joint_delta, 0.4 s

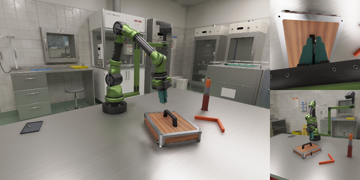R joints -18 7 -6 120 -3 55 -1, 335 109 138, 6 16 -98, 15 97 17, 9. Camera 826 -476 386, -76 60 -25, 62 79 1

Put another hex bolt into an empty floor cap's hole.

R309533540528255321919499
